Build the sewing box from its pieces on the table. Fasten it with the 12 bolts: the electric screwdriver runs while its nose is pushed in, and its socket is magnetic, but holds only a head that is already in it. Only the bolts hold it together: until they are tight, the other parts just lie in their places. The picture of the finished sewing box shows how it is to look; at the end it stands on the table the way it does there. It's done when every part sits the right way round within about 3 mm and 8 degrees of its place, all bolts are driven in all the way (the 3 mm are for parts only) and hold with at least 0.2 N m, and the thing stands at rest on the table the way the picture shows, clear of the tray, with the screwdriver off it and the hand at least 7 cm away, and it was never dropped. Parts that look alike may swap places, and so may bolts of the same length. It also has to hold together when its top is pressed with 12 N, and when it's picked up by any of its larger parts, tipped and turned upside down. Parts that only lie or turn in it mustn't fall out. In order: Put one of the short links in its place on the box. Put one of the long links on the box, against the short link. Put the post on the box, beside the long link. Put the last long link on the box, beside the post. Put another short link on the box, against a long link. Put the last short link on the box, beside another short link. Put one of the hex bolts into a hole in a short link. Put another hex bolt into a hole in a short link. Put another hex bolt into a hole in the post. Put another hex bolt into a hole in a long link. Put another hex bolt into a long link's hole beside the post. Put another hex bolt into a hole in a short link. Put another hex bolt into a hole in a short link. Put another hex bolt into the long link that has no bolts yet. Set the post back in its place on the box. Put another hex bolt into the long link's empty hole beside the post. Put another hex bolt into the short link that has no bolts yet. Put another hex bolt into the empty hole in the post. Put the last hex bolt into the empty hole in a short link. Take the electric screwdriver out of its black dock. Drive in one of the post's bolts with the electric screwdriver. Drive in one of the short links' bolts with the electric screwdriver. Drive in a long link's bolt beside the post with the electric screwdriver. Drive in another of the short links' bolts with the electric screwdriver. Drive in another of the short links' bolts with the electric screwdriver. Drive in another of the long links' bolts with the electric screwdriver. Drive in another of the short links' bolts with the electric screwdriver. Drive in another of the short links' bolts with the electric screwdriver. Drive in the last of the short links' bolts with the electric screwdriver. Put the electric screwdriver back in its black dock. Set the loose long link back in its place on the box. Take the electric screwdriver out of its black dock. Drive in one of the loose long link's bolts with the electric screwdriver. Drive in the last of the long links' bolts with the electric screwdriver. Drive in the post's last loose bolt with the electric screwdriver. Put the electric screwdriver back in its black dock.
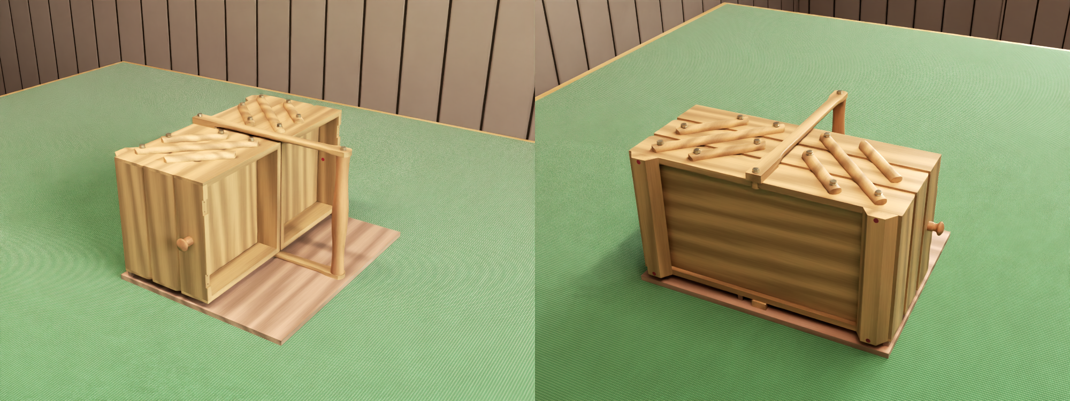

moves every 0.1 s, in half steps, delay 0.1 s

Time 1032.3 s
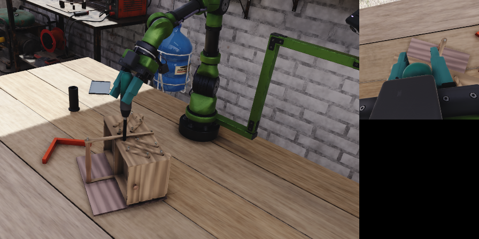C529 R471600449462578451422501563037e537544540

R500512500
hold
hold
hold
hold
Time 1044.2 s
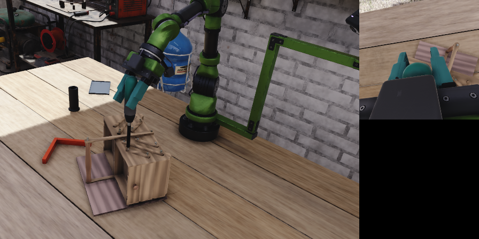C529 R475598439462579452422501563037e535545535

hold
hold
hold
hold
hold
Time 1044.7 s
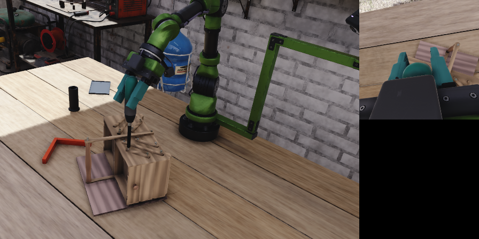C529 R475598439462578451422501563037e535545535

hold
R501504497499500498500
hold
R500506500
hold
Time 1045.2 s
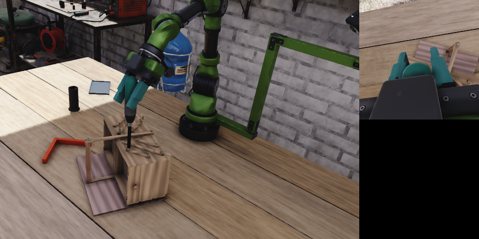C529 R475598439462579452422501563037e535545534

R500506500
R499508498
hold
R501508497
R500508500
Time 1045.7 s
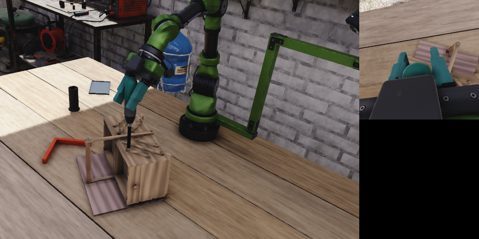C529 R475599439462579452422501563037e535545534

R500508500
hold
hold
hold
hold
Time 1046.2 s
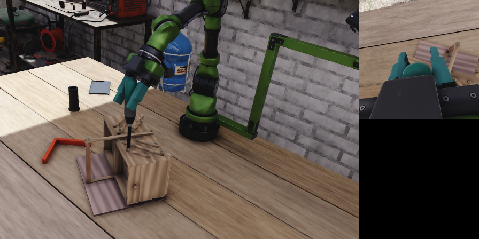C529 R475599439462579452422501563037e535545534

hold
hold
hold
hold
R500508500
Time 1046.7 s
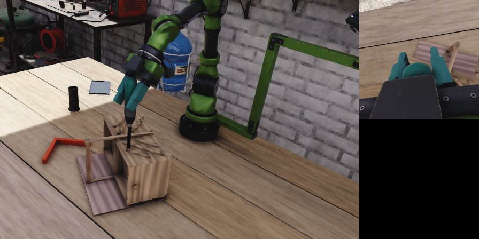C529 R475599439462579452422501563037e535545534

R500510500
hold
hold
hold
hold
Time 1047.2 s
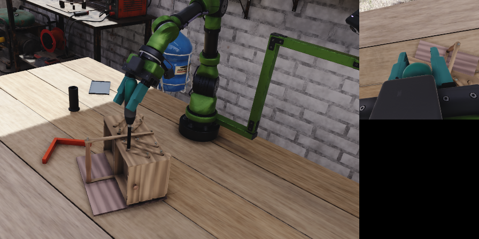C529 R475599439462579451422501563037e535545534

R500510500
hold
hold
hold
hold
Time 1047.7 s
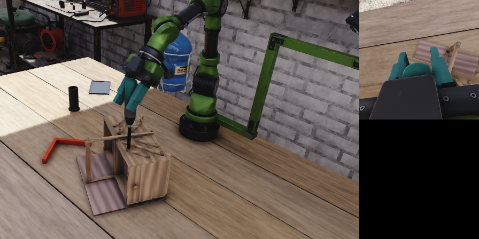C529 R475600439462579451422501563037e535545534

hold
hold
hold
hold
R500510500
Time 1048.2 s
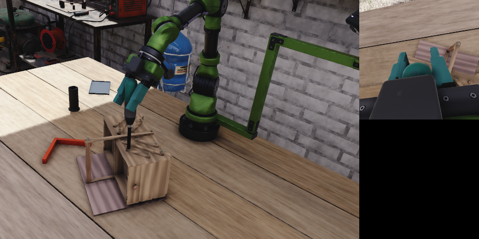C529 R475600439462579451422501563037e535545534

hold
hold
hold
R500510500
hold
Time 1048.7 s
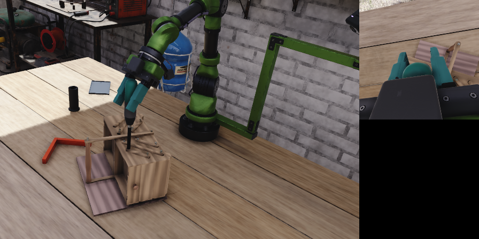C529 R475600439462579451422501563037e535545534

hold
hold
hold
hold
hold
